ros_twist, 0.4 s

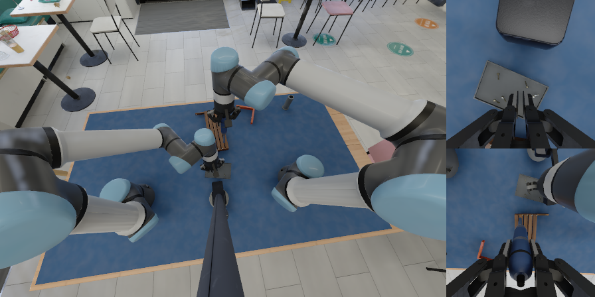R 282 -62 306, 0 0 -100, -5 100 0, 30. L 150 9 69, -16 -6 -99, -21 98 -3, 8. Camera -99 -8 843, 43 -6 -90, -13 -99 0

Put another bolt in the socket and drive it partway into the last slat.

right_twist: {linear: {x: 0.000, y: 0.000, z: 0.000}, angular: {x: 0.00, y: 0.00, z: 0.00}}
right_gripper: {position: 0.000}
left_twist: {linear: {x: -0.012, y: -0.117, z: -0.040}, angular: {x: 0.14, y: -0.35, z: -0.04}}
left_gripper: {position: 0.009}
